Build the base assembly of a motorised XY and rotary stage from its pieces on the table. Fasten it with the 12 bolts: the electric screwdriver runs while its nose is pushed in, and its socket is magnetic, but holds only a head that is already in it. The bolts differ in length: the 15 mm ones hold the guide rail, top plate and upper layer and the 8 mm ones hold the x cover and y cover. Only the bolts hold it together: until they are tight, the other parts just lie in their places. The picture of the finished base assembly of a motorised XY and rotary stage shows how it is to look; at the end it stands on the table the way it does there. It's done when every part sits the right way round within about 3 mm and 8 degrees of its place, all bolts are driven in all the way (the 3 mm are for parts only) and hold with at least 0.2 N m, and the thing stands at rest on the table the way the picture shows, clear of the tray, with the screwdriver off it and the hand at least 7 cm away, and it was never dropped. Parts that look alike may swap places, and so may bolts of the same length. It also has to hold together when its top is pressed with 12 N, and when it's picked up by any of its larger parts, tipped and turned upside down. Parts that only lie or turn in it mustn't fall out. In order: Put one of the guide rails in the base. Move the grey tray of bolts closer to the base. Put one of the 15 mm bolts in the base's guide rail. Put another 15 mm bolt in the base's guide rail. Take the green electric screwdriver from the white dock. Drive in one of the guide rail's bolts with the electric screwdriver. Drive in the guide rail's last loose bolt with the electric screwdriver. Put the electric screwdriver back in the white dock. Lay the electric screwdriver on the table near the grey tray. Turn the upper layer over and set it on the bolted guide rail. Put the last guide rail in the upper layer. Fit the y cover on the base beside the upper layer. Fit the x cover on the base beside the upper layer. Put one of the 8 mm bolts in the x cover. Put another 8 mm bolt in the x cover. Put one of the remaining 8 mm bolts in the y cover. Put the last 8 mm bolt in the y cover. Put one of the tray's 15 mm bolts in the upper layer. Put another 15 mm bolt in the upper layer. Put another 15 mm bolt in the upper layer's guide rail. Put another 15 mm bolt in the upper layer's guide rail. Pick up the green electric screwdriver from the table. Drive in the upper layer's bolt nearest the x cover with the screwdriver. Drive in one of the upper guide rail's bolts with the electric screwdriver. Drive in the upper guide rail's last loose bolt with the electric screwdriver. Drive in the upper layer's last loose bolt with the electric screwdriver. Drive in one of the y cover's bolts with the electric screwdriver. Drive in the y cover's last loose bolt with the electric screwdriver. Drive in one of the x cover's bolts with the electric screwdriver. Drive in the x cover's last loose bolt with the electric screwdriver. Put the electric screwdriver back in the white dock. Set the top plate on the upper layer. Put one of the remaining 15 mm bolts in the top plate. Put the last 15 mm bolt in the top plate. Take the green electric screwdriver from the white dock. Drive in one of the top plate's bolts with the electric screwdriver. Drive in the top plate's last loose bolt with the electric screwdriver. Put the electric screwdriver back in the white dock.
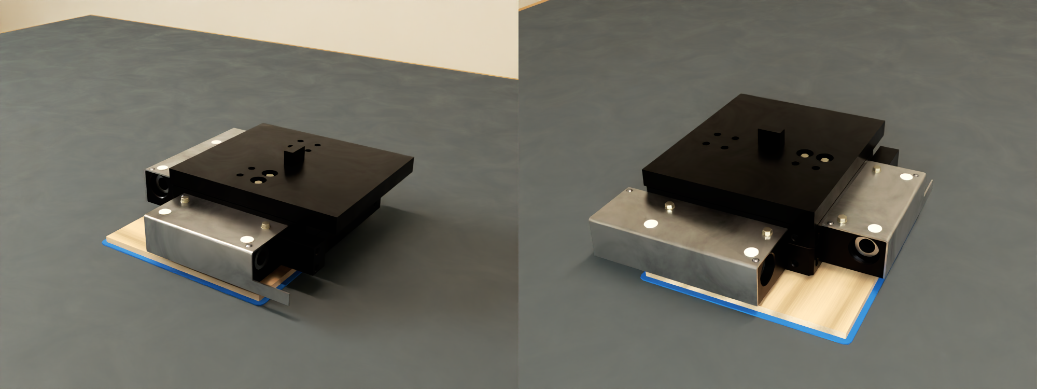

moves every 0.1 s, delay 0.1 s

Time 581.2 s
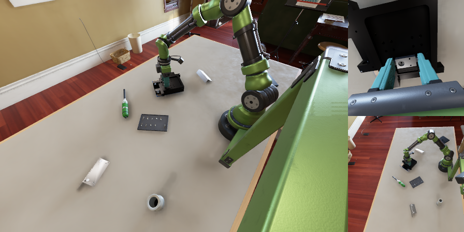C554 R488623401499600499528499404047e547523372

R500490500
R499487499500498500500
R496486495500496501500
R493489489501493502500
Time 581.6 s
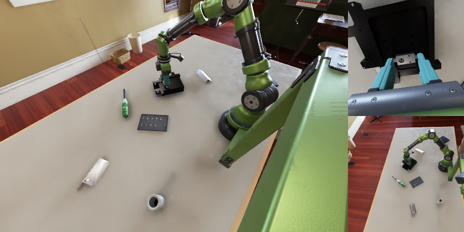C554 R488618400499600499530500405047e548521370

R489494482502489503500
R484497476502486504500
R482500472502484504500
R481502470503483504500
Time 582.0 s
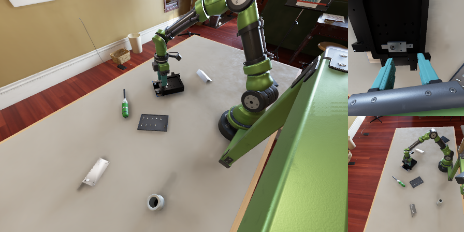C554 R483615393495600501544503410047e548519367

R480502470503483504500
R480501470503483504500
R480501470504483504500
R481502470504483504519
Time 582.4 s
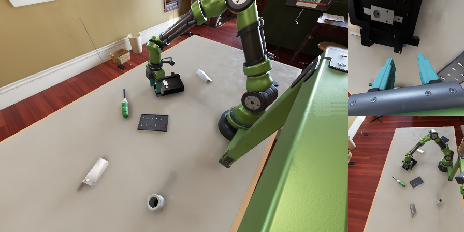C554 R474616380488599504565510425047e546518364

R482502470504482504500
R482502470504482504500
R481502470504483504500
R481502471505483504500
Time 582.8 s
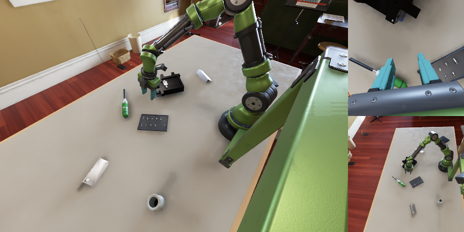C554 R466617366481598506582519446053e542518360

R481502471506483504500
R481502471506484503500
R481502471506484503500
R481502471506483503500
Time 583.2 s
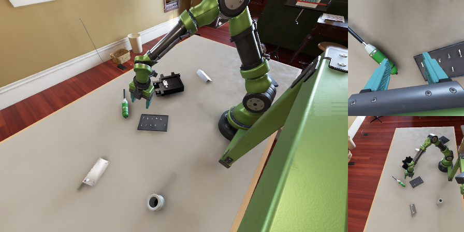C554 R458618353474596508592527471066e537519355

R481501471507483503500
R481501470507484503500
R481501470507484503500
R481501471507484503500
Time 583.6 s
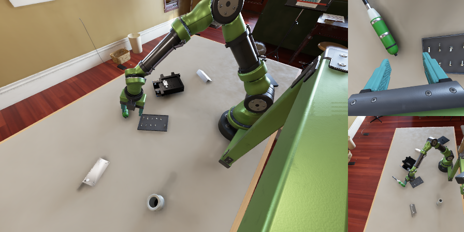C554 R449618340468594511594533498066e531521349

R481501470508484503500
R481501470508484503500
R481501470508484503500
R481501471509484502500
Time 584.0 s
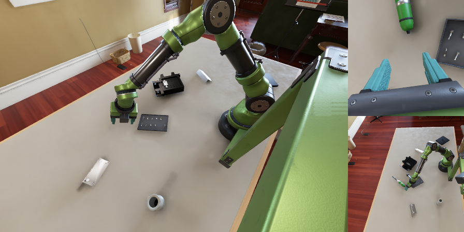C554 R441619327461591513590535525066e525525342

R481501471509484502500
R481502471509485502500
R481502470509485502500
R481502470510485502500
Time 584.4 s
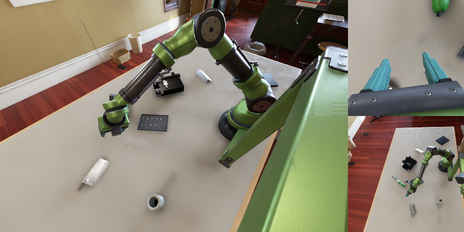C554 R432619314455588515580532551066e519530334

R481501470510485502500
R482501470510485502500
R482501471511485502500
R481501471511485502500
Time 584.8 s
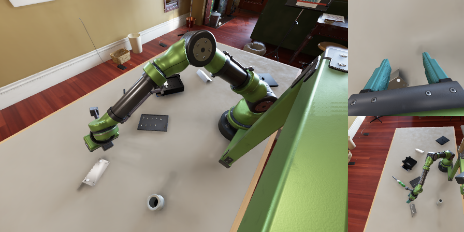C554 R423620299448584518563523574066e512538322

R481501471511486502500
R482501471511486501500
R482502471511487501500
R484504475509488501500
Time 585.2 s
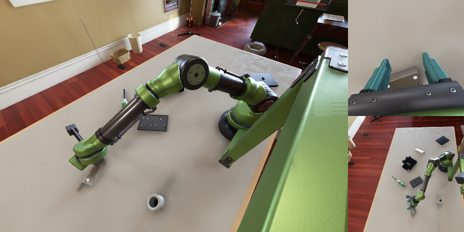C554 R415621286443579520544510589066e509549311

R487508480507491501500
R491511487505494501500
R495515493503497501500
R498515498501499501500
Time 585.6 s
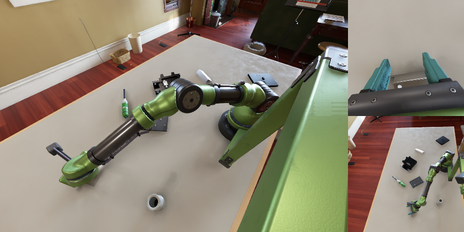C554 R410624279440577521534501594066e508556306

R499513500
R500510500
R500506499
R500503499
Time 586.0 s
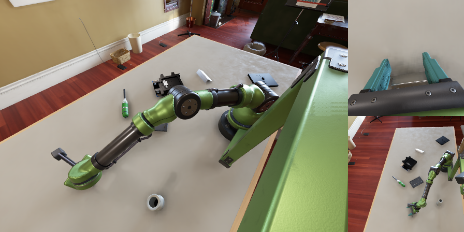C554 R409630278439576521533500594066e507560305

R500501500
hold
hold
hold
hold
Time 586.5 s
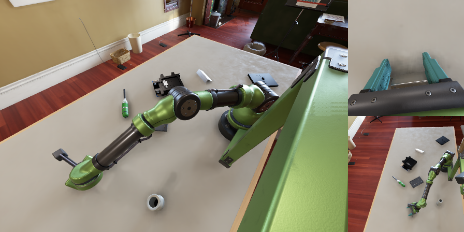C554 R409630278439576521533500594066e507561305

hold
R501500500
R503500501
R505500501e500494506
R508500502
R512500502
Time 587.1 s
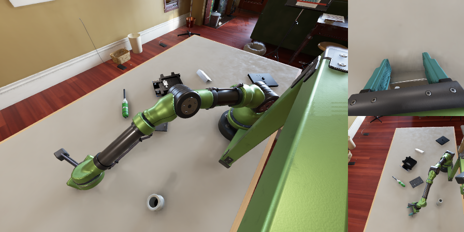C554 R411630278439576521533500594066e507559306

R515500502
R518501503
R520502503
R520502504
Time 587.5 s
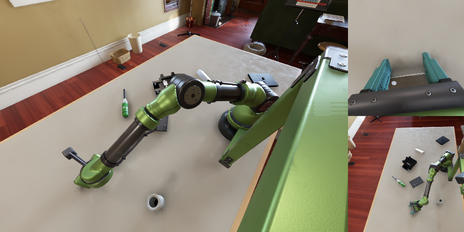C554 R417630279438576521533501595066e509552308

R520502504
R520502504
R520502503
R521502503
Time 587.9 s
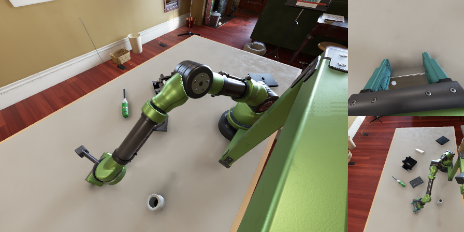C554 R425630280438576521533501595066e512544309

R521502504
R521502504
R521503503e504491507
R521503503
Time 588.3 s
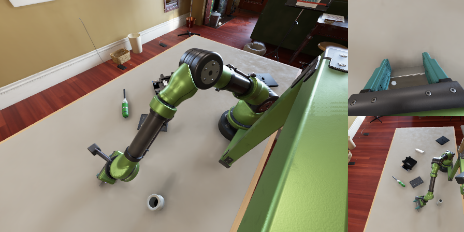C554 R434630282438576521533501594066e515538310

R521503504
R521503503e505491504
R521503503
R521503503
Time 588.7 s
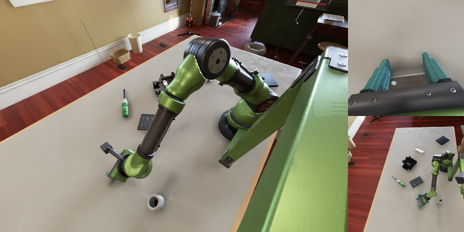C554 R443630283438576521533501595066e518533312

R521503503
R520502503
R517502503
R512500502
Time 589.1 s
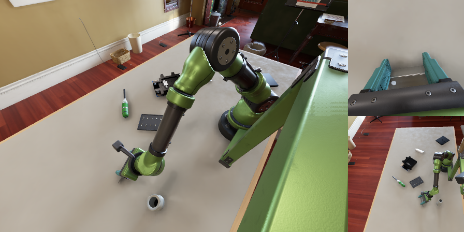C554 R451630284438576521533501594066e521529313

R507497501
R502492500
R498487499
R497483499
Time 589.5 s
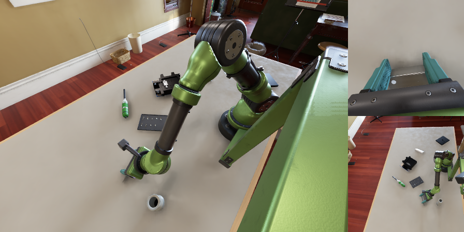C554 R455628285439576521533501594066e523527313

R498481499
R499481500
R500484500
R500489500
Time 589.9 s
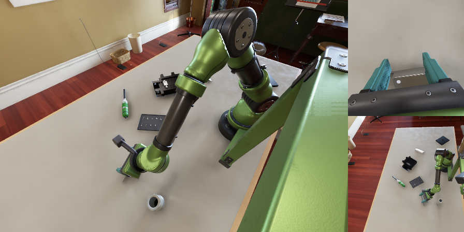C554 R454621285439576521533501594066e527523315

R500493500
hold
hold
hold
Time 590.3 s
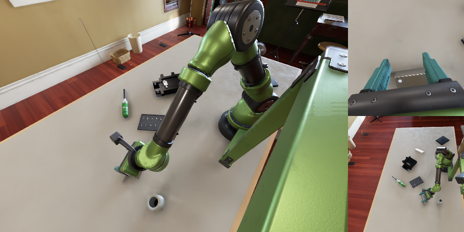C554 R454617285439576521533501594066e528521316

hold
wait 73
R500500499499501499500
R500499498497504499500
R499499497495507498500
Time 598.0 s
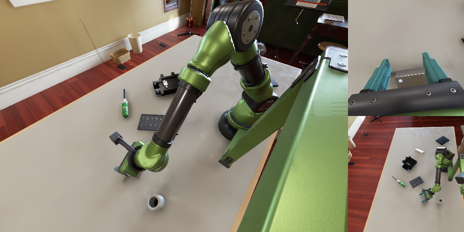C554 R454617284440577521534501594066e528522316

R499499496494510497500
R499499495492512496500
R499500494491514496460
R499501494492515496460
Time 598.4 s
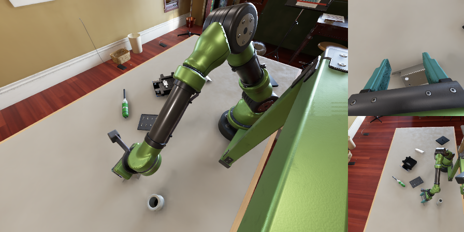C554 R454617283447582522549509587066e526523316

R500501493492515496460
R499501494492515496500
R499502494493516496500
R499502494493516496466
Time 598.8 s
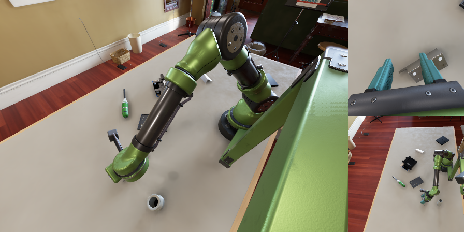C554 R453617280458588523569515571048e523526316

R499502494493516496500
R499503494494516496500
R500503493495516496500
R500503494496517496500
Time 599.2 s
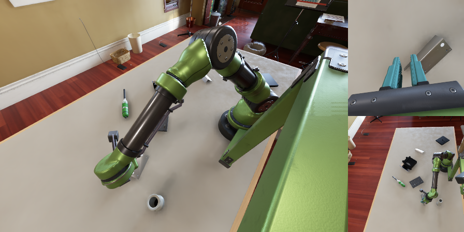C554 R453618277469592523585516550022e520530314

R499503494496517496500
R499504494496517496500
R499504494497517497500
R499503494498517497500
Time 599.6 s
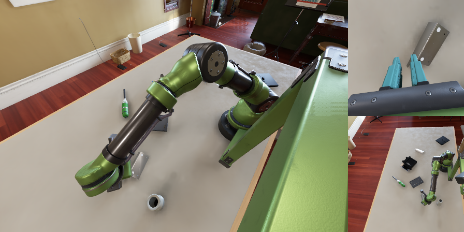C554 R453620275481595524596513525022e517536311

R500504494498517496500
R500505494498517496500e491518493
R499505493499517496500
R499505494500517496500e490523493
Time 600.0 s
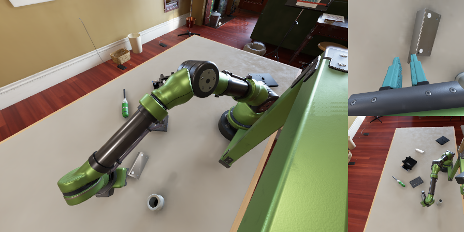C554 R452622272493597524600507498022e513543307

R500505493500517497500
R499506495500515497500e493523493
R499505495500512497500
R499504497500509498500
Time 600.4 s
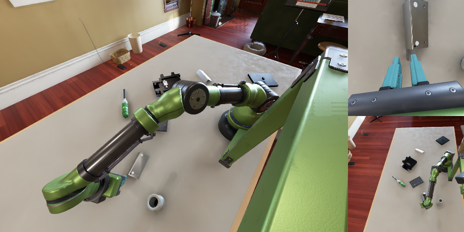C554 R452624269505597524597502474022e510553303

R500503498500506499500
hold
hold
hold
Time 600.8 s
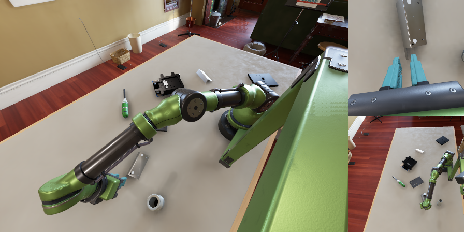C554 R452625269508597524594500467022e509557301

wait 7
R501503501
R501506502501500500500
R502510503
R503513503
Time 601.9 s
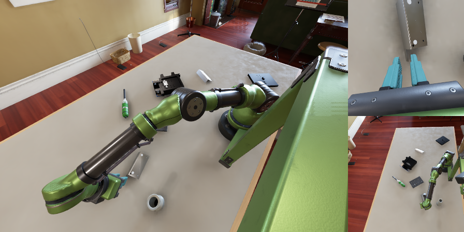C554 R452627269508597525594501467022e509557301

R502512503
R501510502
R501507502
R500504501500500500478
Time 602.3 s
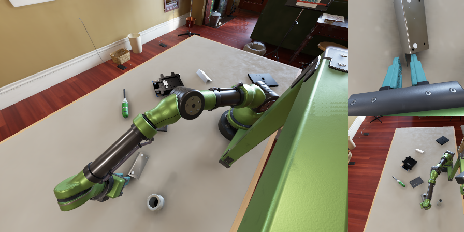C554 R453632270508597525594501467022e508558303

hold
hold
hold
hold
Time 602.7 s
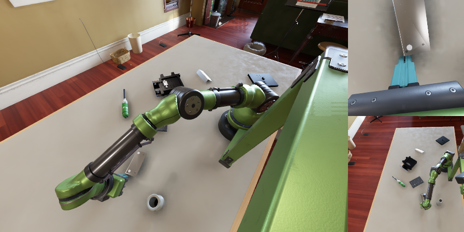C554 R453632271507597525594501467001e508558303

hold
hold
hold
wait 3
Re505496491
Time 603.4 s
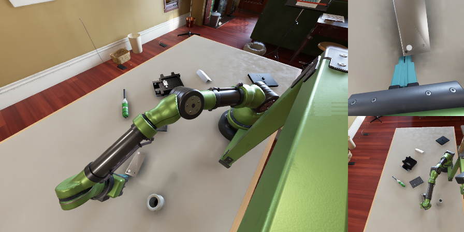C554 R453632271507597525594501467000e508558303

hold
hold
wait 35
R501501500
R501499501
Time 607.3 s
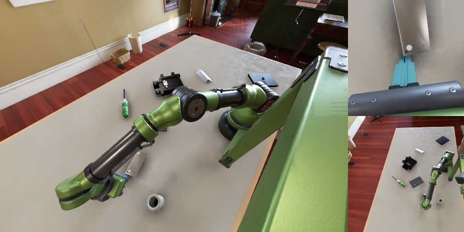C554 R453632270507597525594501467000e509557301

R502496503
R502492510500499500500e499490513
R502490518500497500500
R504491528500495500500
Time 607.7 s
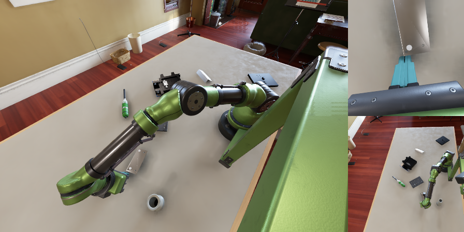C554 R454630274507597525595501468000e509554303

R507494537500494500500
R508495543500493500500
R509496546500493499500
R509496548501493499500
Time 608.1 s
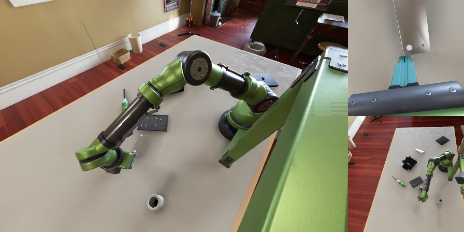C554 R457627290504597525598501478000e511542316

R509496548501492500500
R509497547500492500500
R508497546500493499500
R508496546501493499500
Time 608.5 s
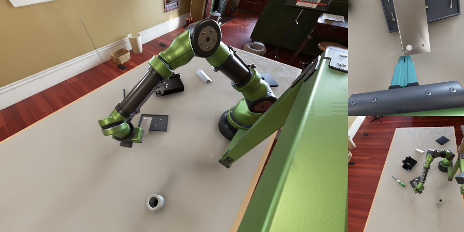C554 R461626311501597525599501490000e517532330

R508496546501492500500
R508496547500492500500
R509496547500493500500
R509497546501493500500
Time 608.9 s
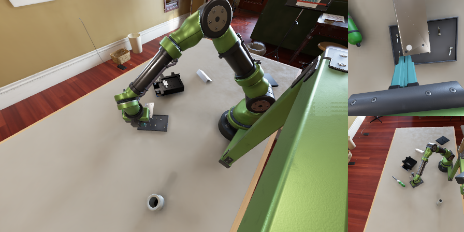C554 R464625332498597526600501502000e523526341

R509497546501493499500
R508496546500493499500
R508496546500492500500
R509496546501492500500
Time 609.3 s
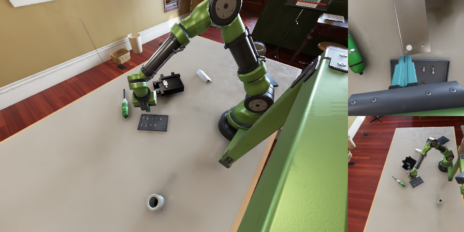C554 R468623353496597526599501513000e531522349

R509496545501493500500
R509497543500493500500
R508501538500494500500
R506506530501496500500
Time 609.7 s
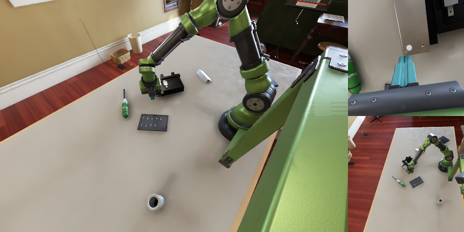C554 R472622372493596525597501524000e538520357

R504510520501497500500
R503511510
R502511504
R501508501
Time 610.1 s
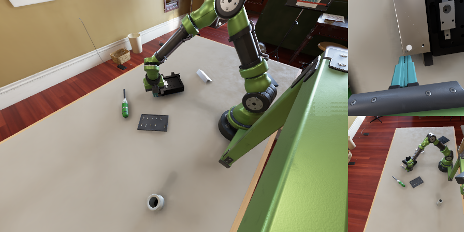C554 R474626380492596526596501528000e539521361

R500504500
hold
hold
hold
R500500500500499500500
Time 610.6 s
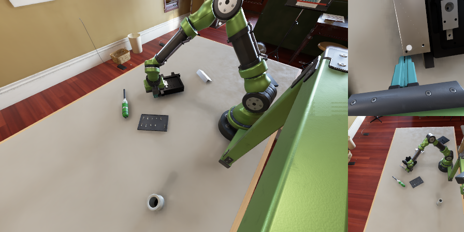C554 R474628380492596526596500528000e537522362

hold
hold
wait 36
R501500501501500500500
R501500501502500500500
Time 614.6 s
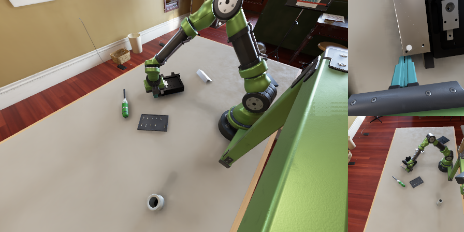C554 R474628380492596526596501528000e538522362

R502500501
R502500501501500499500
R502500501
R501500500501500500500
